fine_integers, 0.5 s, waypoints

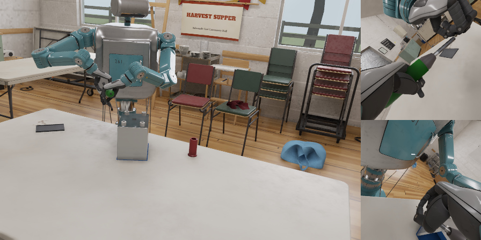R 355 -96 994, -1 6 -100, -33 94 6, 0, tips 18 38 106, 19 51 108, 7 43 68. L 520 -59 979, 6 -19 -98, -3 98 -19, 0, tips 18 -62 117, 21 -68 124, 5 -38 120. Base. Camera 2086 132 1459, -94 10 -33, 9 99 7
35534,-9553,99418,5281,-30948,-1030,0,1781,3845,10597,1928,5128,10766,671,4344,6827,51956,-5901,97935,-626,30657,-2921,0,1836,-6238,11680,2149,-6759,12387,500,-3811,11973,0,0,0

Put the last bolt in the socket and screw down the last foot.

35491,-9445,99470,6342,-29977,-5265,0,1808,4032,10518,1984,4864,10639,668,4348,6861,51844,-6117,98179,-628,30666,-2945,0,2245,-7841,10680,2099,-5076,11875,500,-3324,11685,0,-1,0
